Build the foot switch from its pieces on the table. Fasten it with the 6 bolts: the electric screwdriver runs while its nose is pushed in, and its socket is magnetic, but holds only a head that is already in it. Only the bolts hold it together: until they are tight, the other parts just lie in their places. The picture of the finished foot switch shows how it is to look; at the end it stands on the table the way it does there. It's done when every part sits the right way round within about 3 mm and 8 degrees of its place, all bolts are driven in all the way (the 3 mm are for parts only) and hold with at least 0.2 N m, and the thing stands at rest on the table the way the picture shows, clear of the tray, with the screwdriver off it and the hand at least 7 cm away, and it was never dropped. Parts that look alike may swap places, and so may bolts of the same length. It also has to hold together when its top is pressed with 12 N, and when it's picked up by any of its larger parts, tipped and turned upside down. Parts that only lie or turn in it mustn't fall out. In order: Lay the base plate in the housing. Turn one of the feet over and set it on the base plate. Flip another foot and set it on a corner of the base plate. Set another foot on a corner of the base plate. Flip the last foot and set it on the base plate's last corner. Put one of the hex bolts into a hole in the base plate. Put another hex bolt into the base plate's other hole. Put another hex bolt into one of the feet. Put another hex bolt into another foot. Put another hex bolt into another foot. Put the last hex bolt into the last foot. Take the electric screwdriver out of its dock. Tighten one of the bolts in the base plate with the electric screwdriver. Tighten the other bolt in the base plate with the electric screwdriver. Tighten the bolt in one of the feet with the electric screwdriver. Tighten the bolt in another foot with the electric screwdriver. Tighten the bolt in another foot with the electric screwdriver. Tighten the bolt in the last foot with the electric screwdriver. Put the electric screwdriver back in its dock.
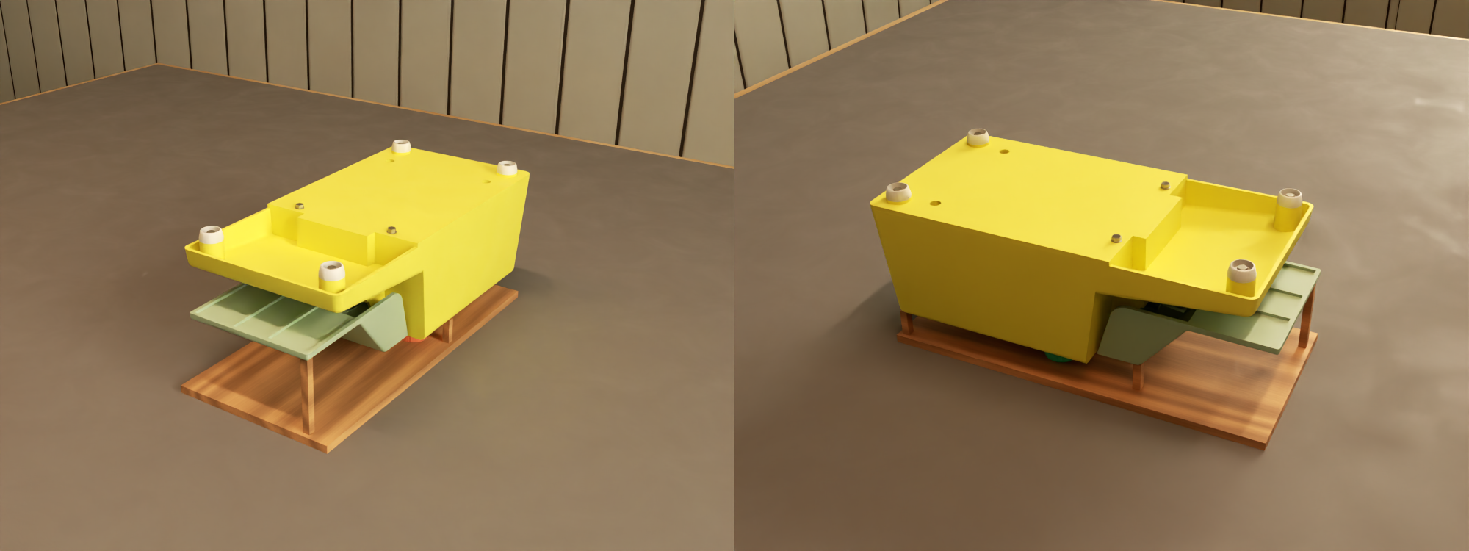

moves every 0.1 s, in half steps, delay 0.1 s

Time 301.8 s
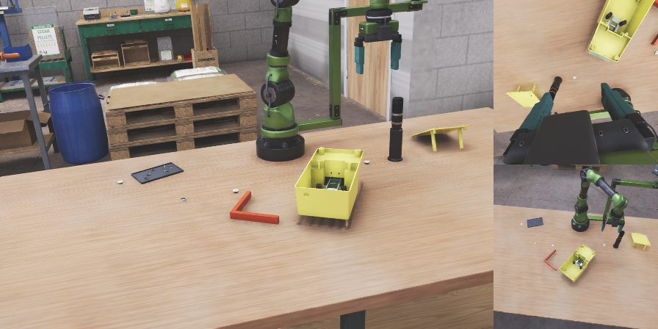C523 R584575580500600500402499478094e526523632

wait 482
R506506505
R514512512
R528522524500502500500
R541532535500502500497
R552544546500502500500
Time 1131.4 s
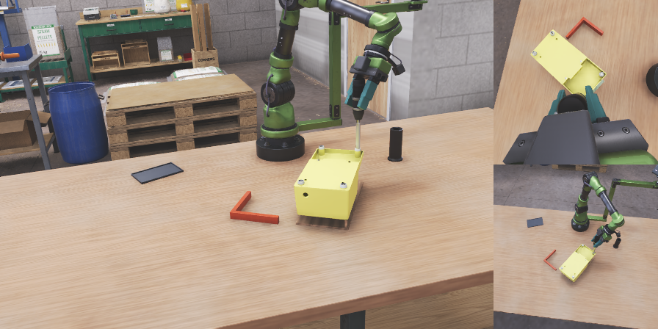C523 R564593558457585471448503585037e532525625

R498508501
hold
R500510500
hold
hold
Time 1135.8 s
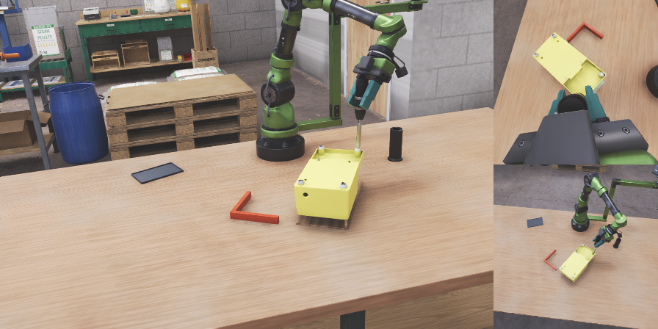C523 R566593559451580467447502585037e535525624

R524506515488502524500
R525506517488500524500
R525508517488500524500
R524510515487500522500
R516506511492500516500
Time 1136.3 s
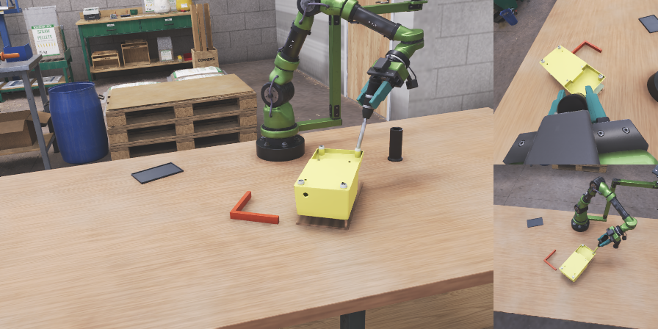C523 R573593563435563458447502585037e546530621

R505500504
R501496502
R503494500
R505488504
R505486504
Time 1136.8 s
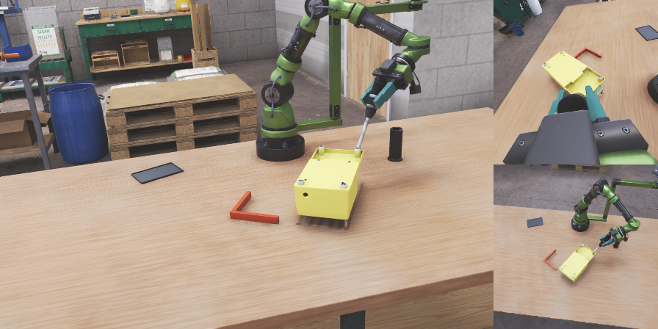C523 R575593565430556455447501585037e550532621

R504490502
hold
hold
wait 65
R501498502
R502494503502498499500
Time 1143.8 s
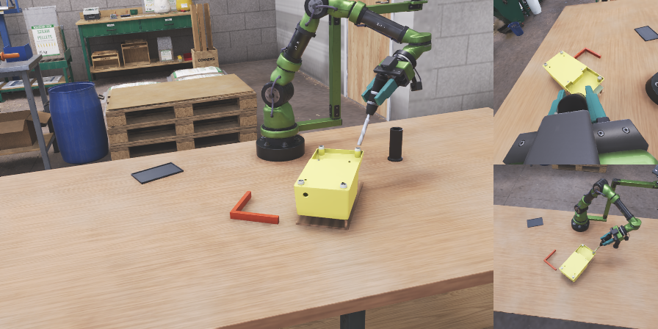C523 R576591565430557456447501585037e550531622

R506490505506494498500
R512490513515486496500
R518490521524478495500
R524494529530468493500
R531496535533462491500
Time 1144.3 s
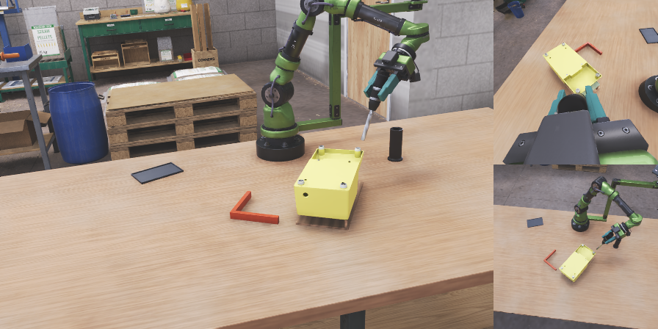C523 R579589569438565455436492576037e547530623

R534496539533456488500
R537494540532452489500
R537490540527450490500
R538486541524448489500
R535488541522448489500
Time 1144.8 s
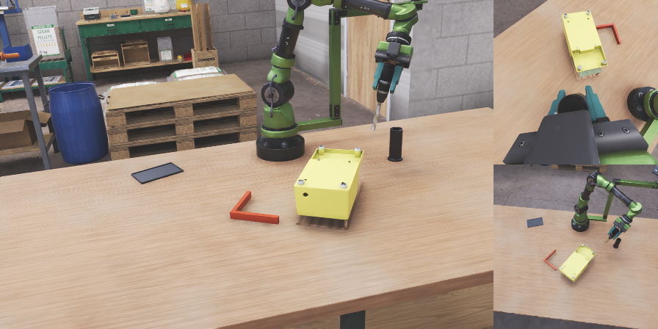C523 R589588580466583455409482538037e537525629

R535492541519446488500
R537498540513444488500
R537504540510444487500
R535506541508444487500
R537504543503444488500
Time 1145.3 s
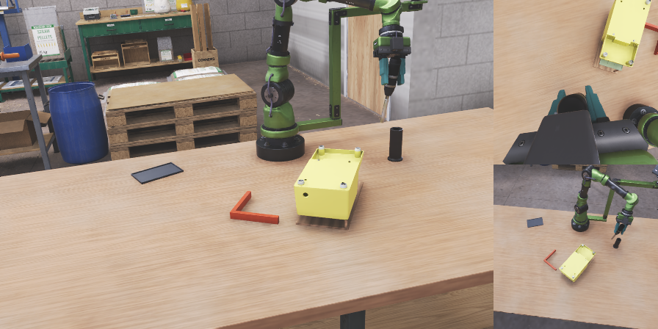C523 R599588591498591458402491485037e527523635

R535500541499444486500
R534496542496446485500
R531498539493450488500
R529504533492456489500
R521510524493466490500
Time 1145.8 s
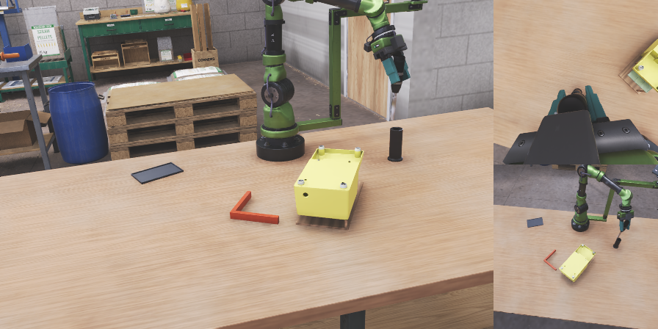C523 R608588602529588463421501439037e518522641

R513512518494478492500
R507514510498488497500
R502512503
R500508500500500500500
hold
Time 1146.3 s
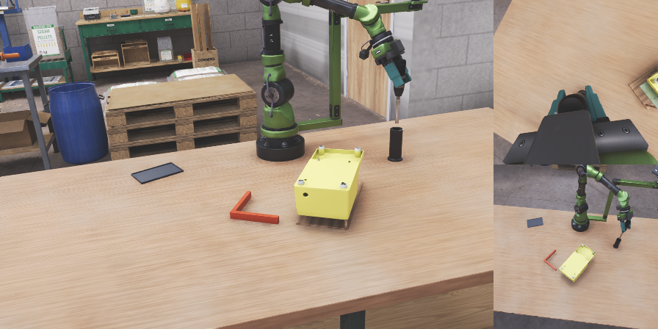C523 R611592605539585465431502428037e516522643

hold
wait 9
R500504500
R498510501
R498524501
R501538502
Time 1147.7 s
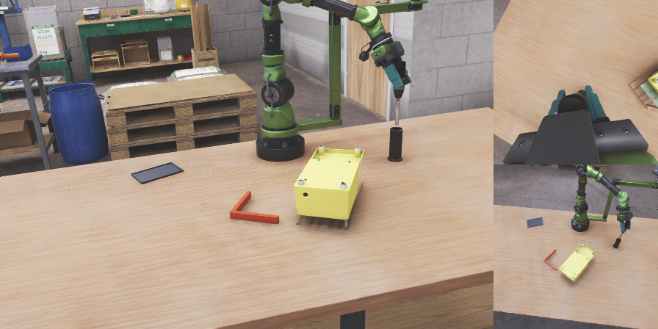C523 R611593605538585465430502428037e516522643

R501554502
R498564501
R498568501
R500566500
R500556500
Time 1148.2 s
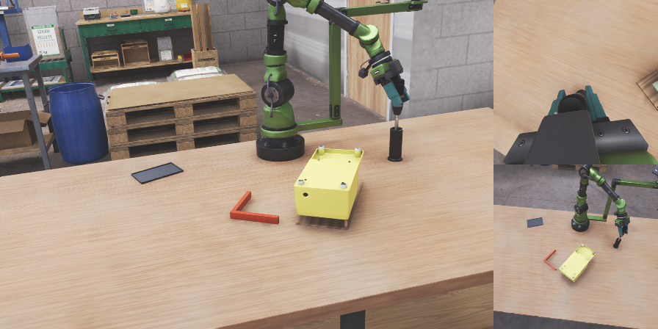C523 R611608605539585465430502428037e522522639

R498546501
R498532501
R500520500
R500512500
R500506500
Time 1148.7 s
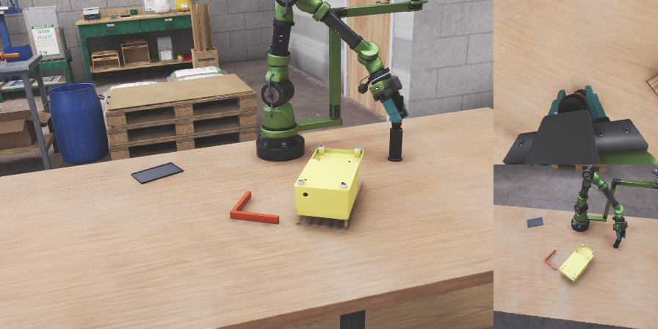C523 R611620605539585465430502428037e528523635

hold
hold
hold
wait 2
R501502502500500500515
hold
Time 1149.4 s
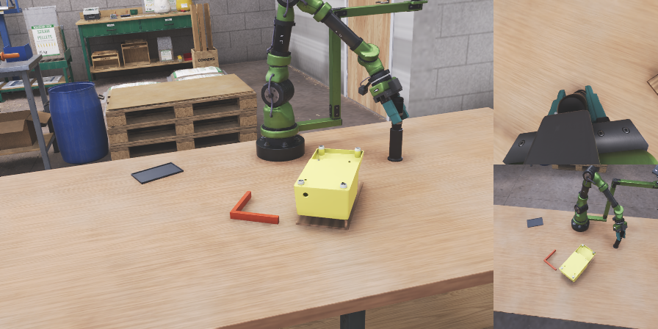C523 R611621605539585465430502428037e529523635

hold
hold
hold
hold
R499500498500500500503
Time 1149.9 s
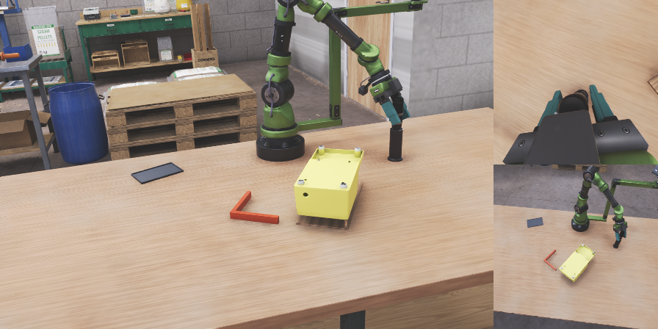C523 R611621605539585465431502428052e529523635

R498496501
R495492504500500500505
R492482509
R487470512500500500504
R480456517
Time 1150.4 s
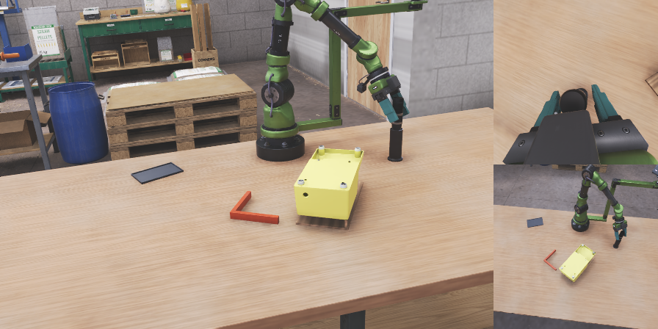C523 R610618607539585465431502428064e527522636

R475444523
R473440525
R475444523
R482458519
R487472512
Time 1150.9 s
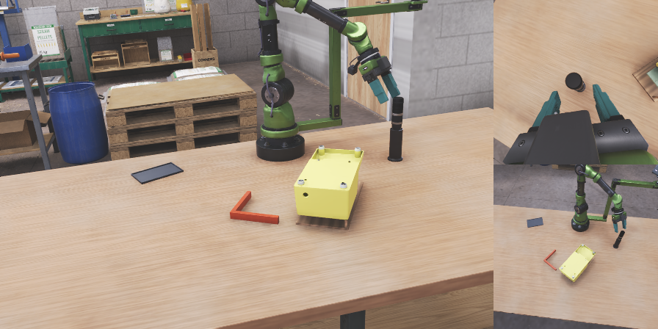C523 R603603612539585464431502428064e512522645

R492484506
hold
hold
hold
R500500500
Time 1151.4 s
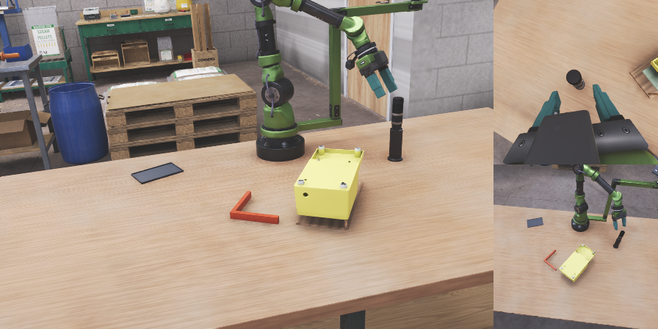C523 R602600613539585464431501428064e508523647

hold
hold
hold
hold
hold
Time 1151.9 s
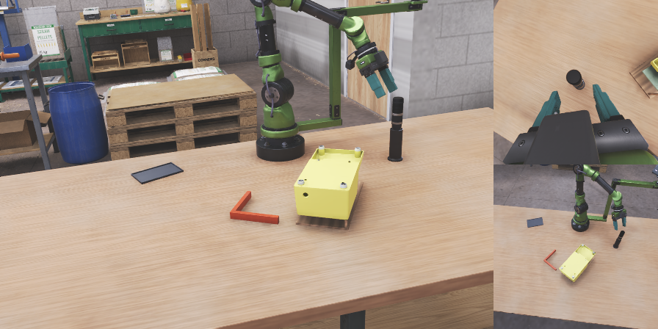C523 R602600613539585464431501428064e508523647

done
